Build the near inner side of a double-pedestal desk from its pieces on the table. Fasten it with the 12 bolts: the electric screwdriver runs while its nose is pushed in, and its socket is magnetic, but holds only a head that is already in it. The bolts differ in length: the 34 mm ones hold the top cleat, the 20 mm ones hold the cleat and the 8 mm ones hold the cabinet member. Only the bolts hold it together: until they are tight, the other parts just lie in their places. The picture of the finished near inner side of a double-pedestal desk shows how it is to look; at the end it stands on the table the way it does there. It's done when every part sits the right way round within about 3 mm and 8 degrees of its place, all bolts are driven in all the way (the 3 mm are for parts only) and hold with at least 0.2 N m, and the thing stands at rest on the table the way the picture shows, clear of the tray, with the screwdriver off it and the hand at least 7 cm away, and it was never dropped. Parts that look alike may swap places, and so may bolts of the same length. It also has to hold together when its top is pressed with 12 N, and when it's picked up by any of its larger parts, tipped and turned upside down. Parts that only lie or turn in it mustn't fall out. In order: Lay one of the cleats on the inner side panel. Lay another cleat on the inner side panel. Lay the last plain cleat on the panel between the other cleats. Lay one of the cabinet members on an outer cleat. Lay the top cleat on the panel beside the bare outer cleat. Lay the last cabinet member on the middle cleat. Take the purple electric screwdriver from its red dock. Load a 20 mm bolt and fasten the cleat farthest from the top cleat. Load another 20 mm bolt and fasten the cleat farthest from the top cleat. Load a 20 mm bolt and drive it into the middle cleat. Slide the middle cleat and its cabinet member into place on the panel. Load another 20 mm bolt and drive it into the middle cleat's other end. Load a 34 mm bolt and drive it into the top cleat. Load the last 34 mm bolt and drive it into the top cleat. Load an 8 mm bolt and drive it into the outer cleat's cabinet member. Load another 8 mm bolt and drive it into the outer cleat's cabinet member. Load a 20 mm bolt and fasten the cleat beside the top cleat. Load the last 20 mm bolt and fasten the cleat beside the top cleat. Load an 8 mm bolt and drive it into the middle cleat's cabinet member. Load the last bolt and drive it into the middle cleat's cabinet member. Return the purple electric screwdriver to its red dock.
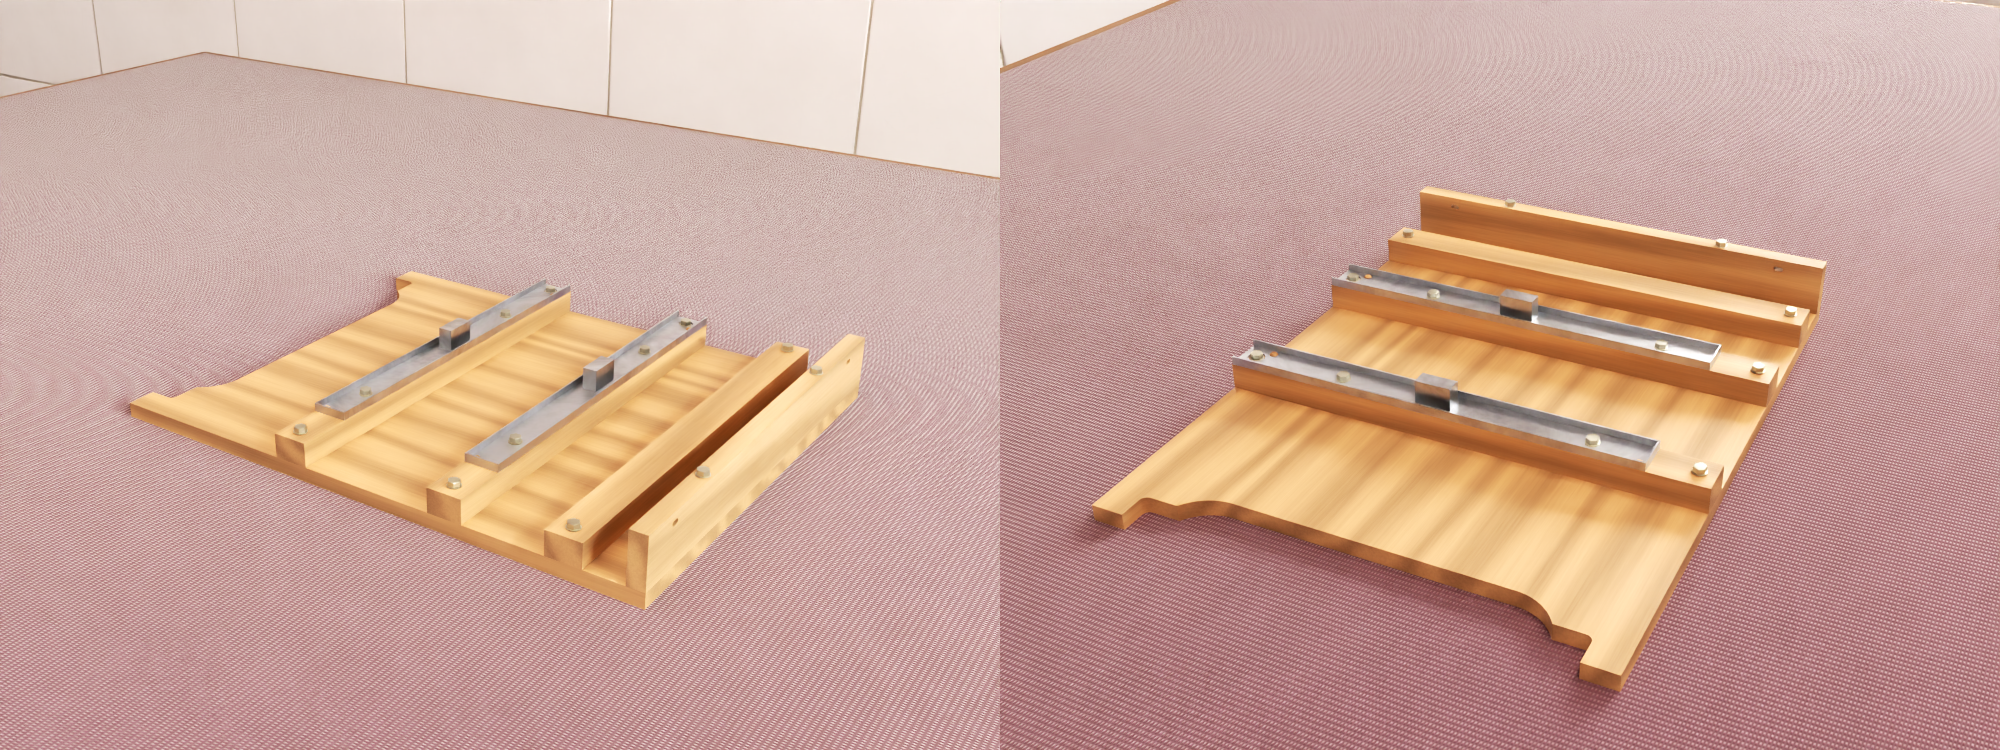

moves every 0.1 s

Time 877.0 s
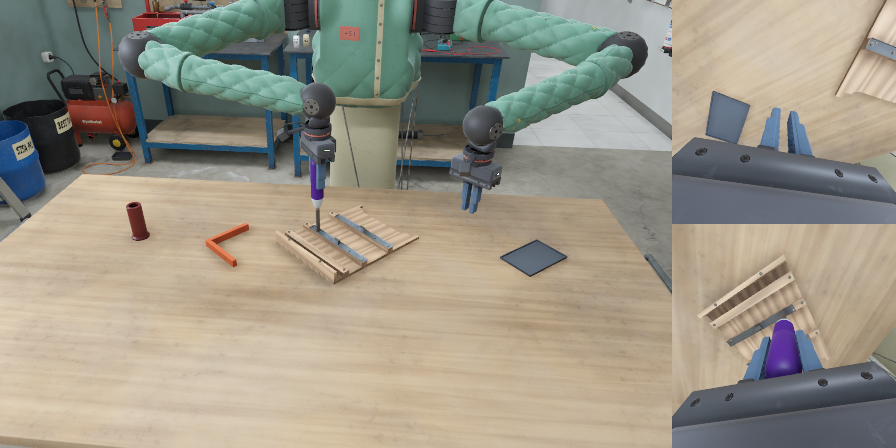C532 R492651536498600500458500591033e378579584 L586656514499600500430500571012e690578585

hold
hold
hold
hold
hold
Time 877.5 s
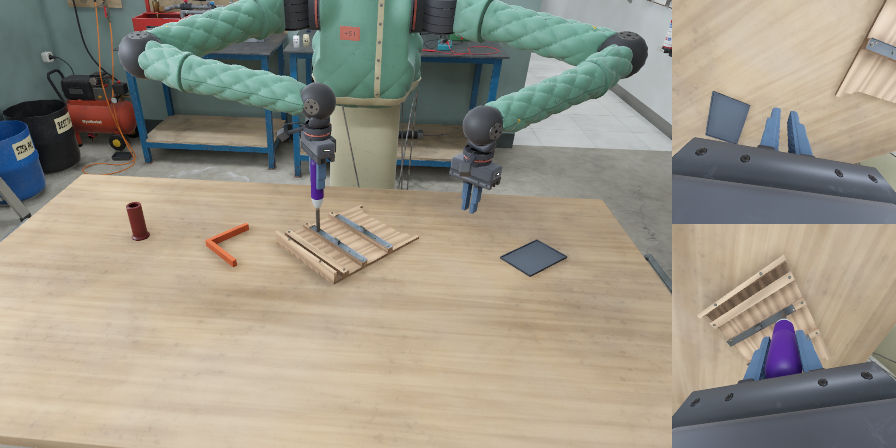C532 R492651536498600500458500591033e378579584 L586656514499600500430500571012e690578585

hold
hold
hold
hold
hold
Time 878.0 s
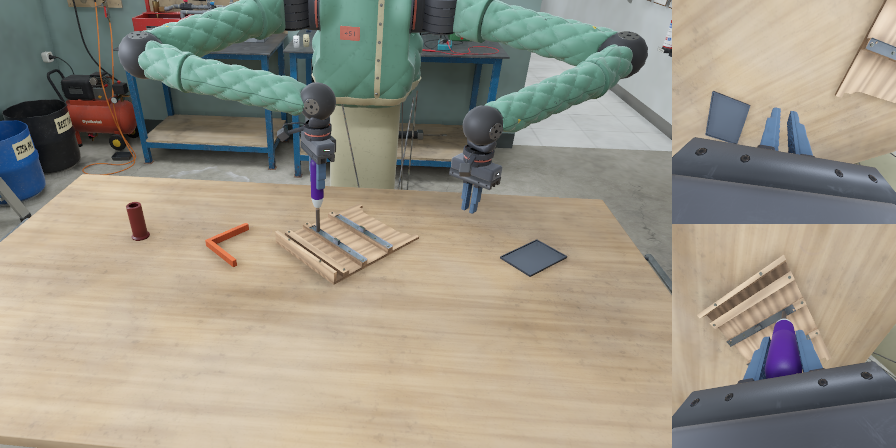C532 R492651536498600500458500591033e378579584 L586656514499600500430500571012e690578585

hold
hold
hold
hold
hold
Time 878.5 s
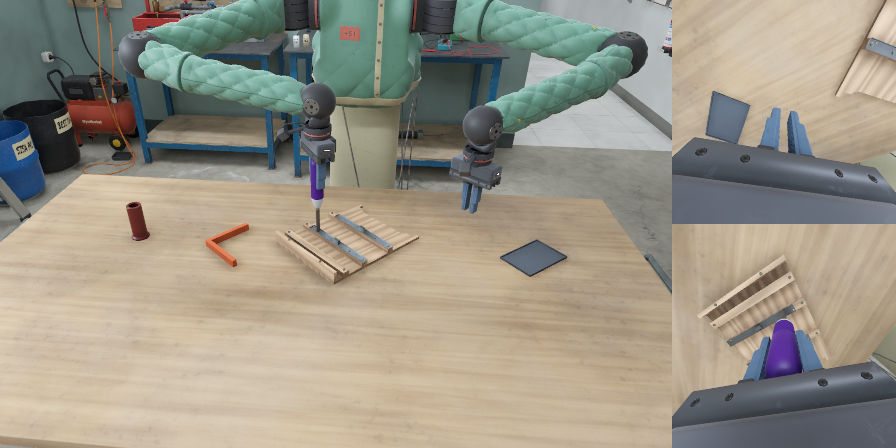C532 R492651536498600500458500591033e378579584 L586656514499600500430500571012e690578585

hold
hold
hold
hold
hold
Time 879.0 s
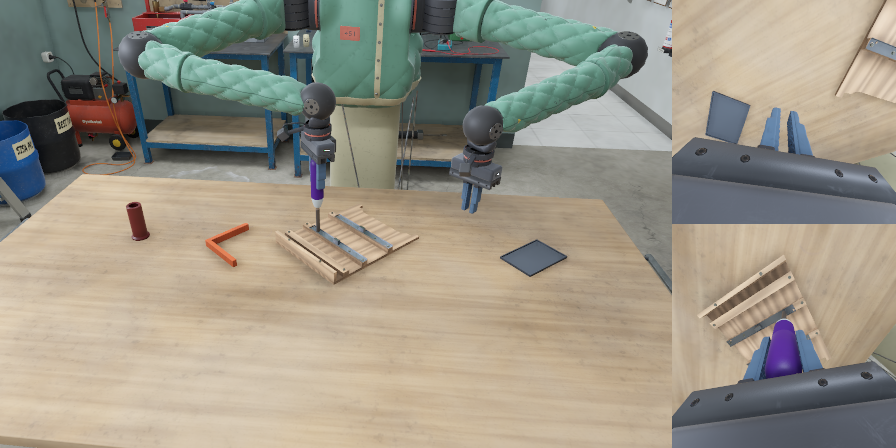C532 R492651536498600500458500591033e378579584 L586656514499600500430500571012e690578585

hold
hold
hold
hold
hold
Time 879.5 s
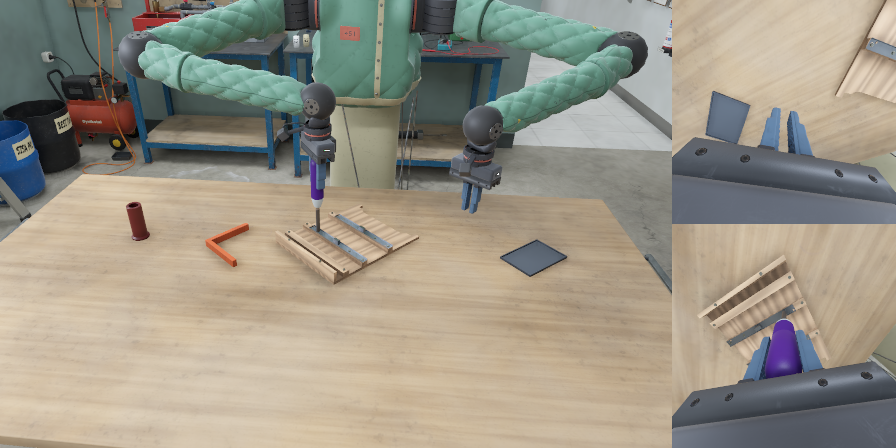C532 R492651536498600500458500591033e378579584 L586656514499600500430500571012e690578585

hold
hold
hold
hold
hold
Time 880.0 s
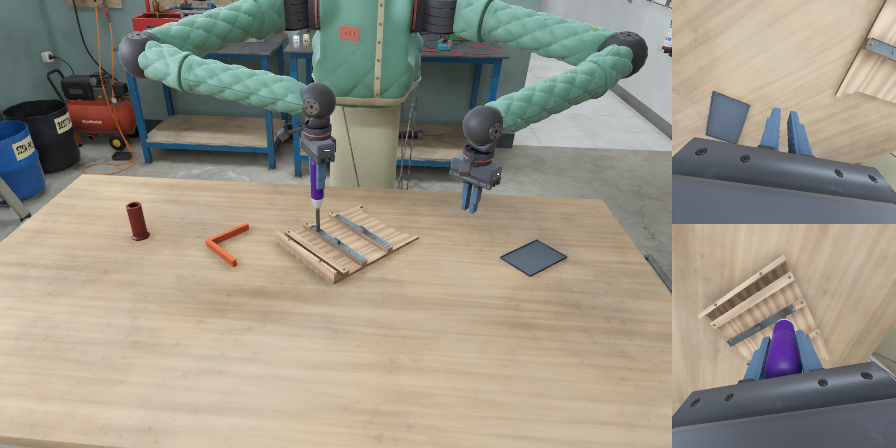C532 R492651536498600500458500591033e378579584 L586656514499600500430500571012e690578585

hold
hold
hold
hold
hold
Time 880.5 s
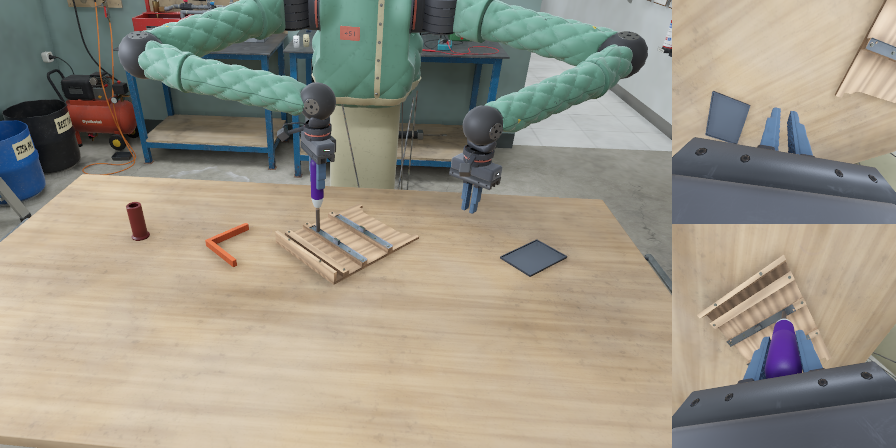C532 R492651536498600500458500591033e378579584 L586656514499600500430500571012e690578585

hold
hold
hold
hold
hold
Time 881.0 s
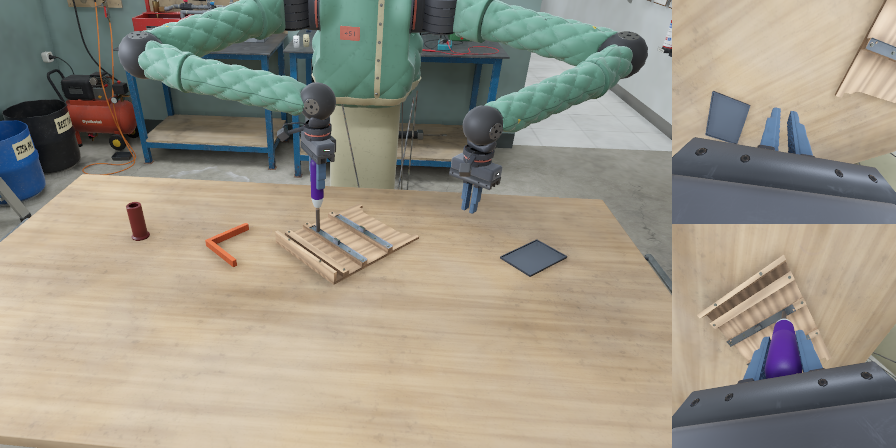C532 R492651536498600500458500591033e378579584 L586656514499600500430500571012e690578585

hold
hold
hold
hold
hold
